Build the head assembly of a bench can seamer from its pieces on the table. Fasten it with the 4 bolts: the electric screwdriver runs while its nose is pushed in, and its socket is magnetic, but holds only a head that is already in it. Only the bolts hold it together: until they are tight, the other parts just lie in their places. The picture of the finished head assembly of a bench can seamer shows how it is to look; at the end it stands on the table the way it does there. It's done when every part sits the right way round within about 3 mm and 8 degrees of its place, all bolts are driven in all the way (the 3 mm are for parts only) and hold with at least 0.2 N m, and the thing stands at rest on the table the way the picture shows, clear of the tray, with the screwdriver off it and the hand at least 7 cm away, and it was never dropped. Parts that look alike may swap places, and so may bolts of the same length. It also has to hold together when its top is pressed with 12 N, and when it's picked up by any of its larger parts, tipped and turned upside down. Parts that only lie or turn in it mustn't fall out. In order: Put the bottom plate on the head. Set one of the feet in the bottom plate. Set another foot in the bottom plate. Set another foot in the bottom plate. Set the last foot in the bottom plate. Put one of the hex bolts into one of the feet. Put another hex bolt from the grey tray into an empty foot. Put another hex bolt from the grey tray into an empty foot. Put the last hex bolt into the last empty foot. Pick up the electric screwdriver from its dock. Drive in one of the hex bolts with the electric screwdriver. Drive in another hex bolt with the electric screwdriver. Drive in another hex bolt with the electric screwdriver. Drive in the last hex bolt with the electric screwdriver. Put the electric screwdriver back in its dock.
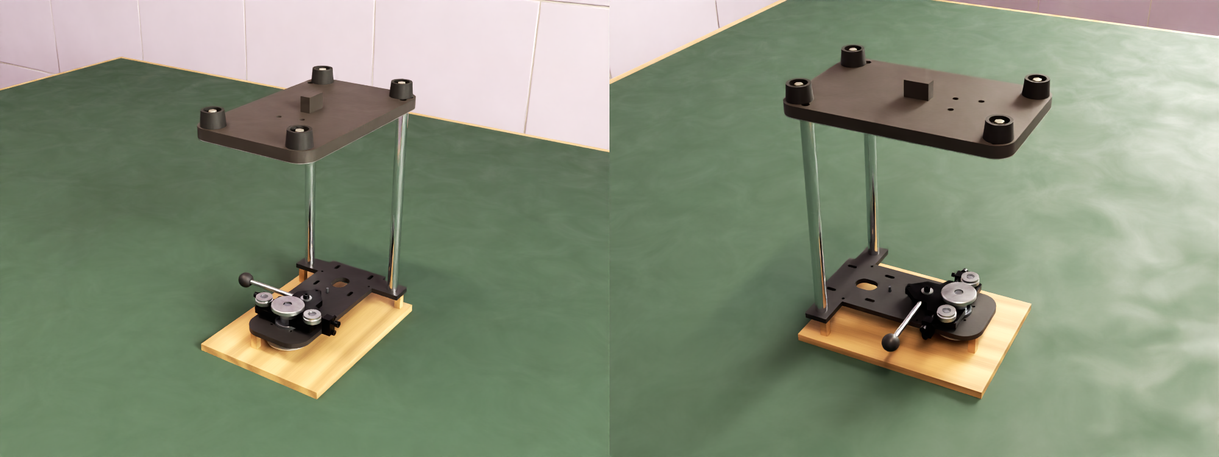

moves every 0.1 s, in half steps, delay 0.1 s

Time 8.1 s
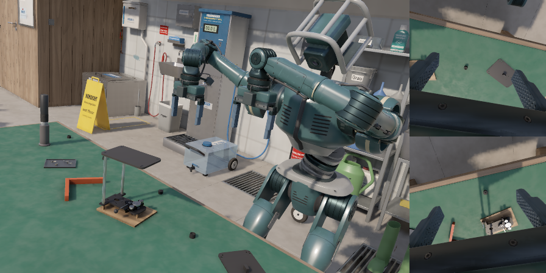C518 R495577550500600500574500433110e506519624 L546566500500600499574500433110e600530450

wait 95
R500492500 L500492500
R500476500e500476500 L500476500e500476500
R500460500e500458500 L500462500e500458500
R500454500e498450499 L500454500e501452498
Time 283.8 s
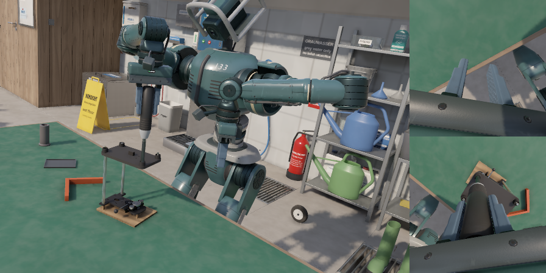C518 R471556478500600499405500469033e444513547 L525587481500600499496501600030e599522467

hold
hold
hold
hold
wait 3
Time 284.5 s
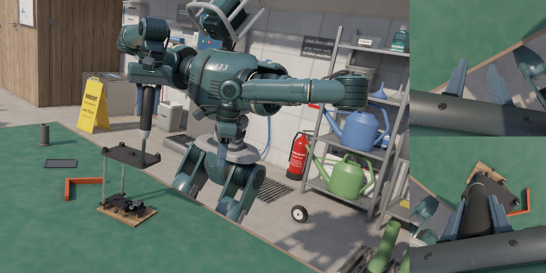C518 R471556478500600499405499469033e444513547 L525587481500600499496501600030e599522467

hold
hold
hold
hold
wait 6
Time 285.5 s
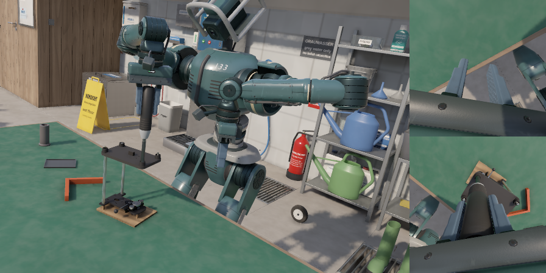C518 R471556478500600499405499469033e444513547 L525587481500600499496501600030e599522467

hold
hold
hold
hold
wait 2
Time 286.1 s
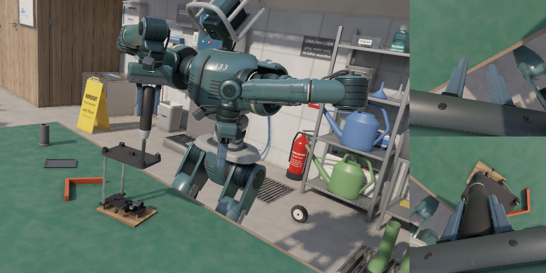C518 R471556478500600499405499469033e444513547 L525587481500600499496501600030e599522467

hold
hold
hold
hold
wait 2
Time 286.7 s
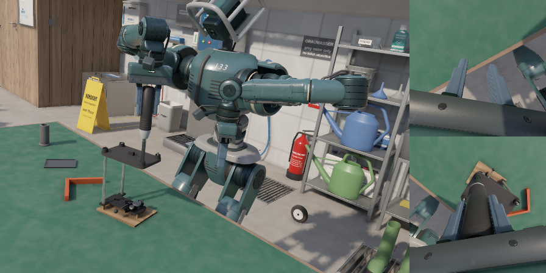C518 R471556478500600499405499469033e444513547 L525587481500600499496501600030e599522467

hold
hold
hold
hold
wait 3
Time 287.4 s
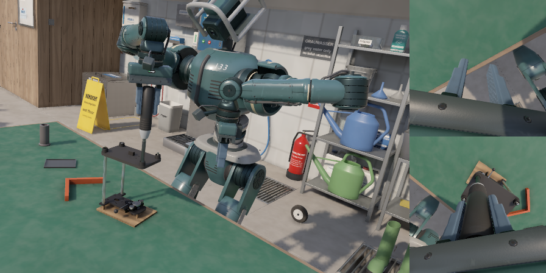C518 R471556478500600499405499469033e444513547 L525587481500600499496501600030e599522467

hold
hold
hold
hold
